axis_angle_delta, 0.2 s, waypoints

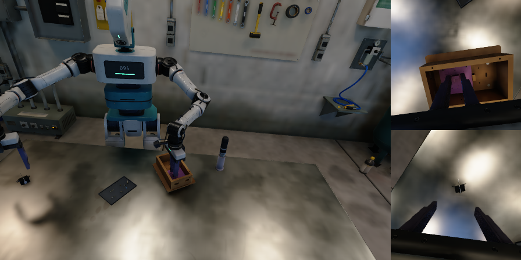R 566 -439 126, 0 0 -100, -36 93 0, 100. L 551 255 62, 0 1 -100, -93 -36 0, 25. Base. Camera 1337 179 855, -81 17 -56, 14 99 9

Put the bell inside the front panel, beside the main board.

right position: 0.0 0.0 0.0; rotation: 0.28 -0.54 -0.80 0.6
left position: 0.1 0.2 2.9; rotation: -0.15 0.91 0.38 0.1
base: 0.0 0.0 0.0
